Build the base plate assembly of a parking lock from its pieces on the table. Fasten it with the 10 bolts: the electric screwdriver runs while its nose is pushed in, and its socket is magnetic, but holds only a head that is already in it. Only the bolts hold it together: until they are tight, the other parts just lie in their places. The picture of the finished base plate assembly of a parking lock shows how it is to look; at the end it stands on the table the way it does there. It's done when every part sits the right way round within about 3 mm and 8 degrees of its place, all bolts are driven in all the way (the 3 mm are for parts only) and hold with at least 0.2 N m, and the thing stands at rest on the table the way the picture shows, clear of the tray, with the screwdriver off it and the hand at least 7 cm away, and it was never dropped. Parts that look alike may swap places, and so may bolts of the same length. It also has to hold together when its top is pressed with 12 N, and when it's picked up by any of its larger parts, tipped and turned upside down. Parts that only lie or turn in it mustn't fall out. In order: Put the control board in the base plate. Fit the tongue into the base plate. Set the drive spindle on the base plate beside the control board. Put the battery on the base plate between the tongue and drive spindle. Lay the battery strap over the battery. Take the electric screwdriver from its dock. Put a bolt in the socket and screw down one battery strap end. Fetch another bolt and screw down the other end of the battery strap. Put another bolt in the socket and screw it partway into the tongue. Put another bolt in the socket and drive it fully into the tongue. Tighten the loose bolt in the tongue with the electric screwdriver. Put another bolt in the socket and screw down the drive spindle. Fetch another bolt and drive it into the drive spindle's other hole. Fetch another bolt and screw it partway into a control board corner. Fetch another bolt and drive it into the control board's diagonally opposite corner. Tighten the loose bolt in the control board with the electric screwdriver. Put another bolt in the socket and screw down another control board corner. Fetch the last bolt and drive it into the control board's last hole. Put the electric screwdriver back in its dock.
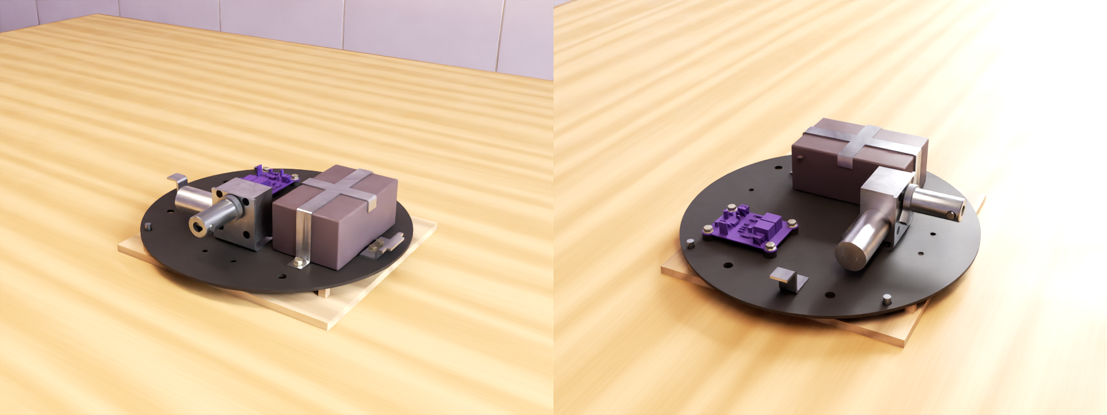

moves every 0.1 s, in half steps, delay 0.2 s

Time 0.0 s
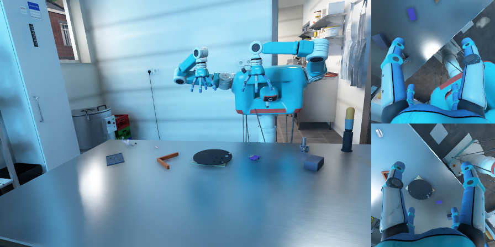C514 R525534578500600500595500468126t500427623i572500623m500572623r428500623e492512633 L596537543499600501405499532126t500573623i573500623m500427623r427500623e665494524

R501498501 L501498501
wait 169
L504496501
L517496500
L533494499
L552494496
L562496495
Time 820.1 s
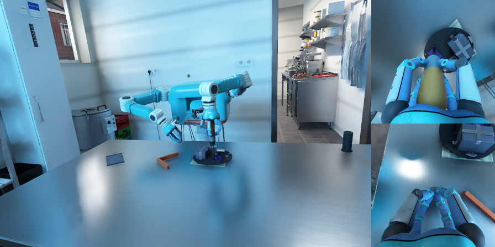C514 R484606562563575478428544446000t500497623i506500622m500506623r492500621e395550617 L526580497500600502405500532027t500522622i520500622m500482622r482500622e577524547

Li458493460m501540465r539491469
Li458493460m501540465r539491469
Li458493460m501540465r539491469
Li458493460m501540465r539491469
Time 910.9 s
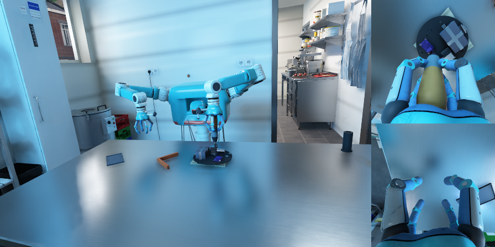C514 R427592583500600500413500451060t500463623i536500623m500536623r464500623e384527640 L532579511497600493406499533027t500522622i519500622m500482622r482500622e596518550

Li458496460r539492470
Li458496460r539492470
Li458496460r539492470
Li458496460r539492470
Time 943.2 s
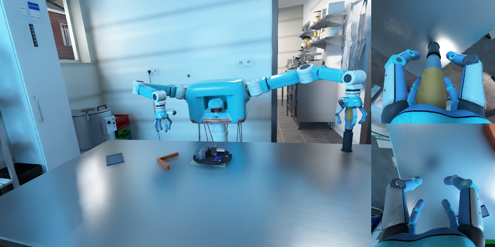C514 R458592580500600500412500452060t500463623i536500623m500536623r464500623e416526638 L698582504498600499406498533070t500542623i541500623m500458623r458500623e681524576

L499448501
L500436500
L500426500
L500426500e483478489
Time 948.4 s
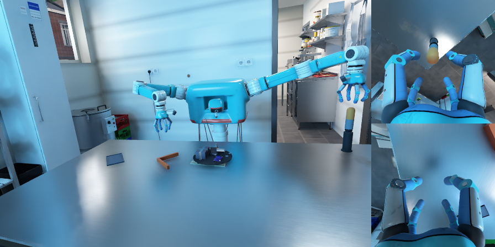C514 R458592580500600500412500452060t500463623i536500623m500536623r464500623e416526638 L698556504498600499406499533070t500542623i541500623m500458623r458500623e676518573

hold
hold
hold
hold
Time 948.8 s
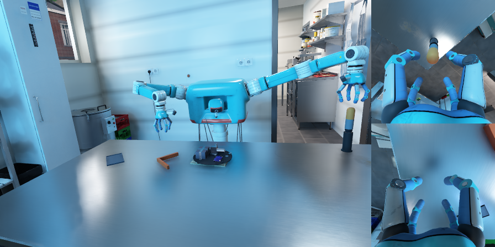C514 R458592580500600500412500452060t500463623i536500623m500536623r464500623e416526638 L698556504498600499406499533070t500542623i541500623m500458623r458500623e676518573

done
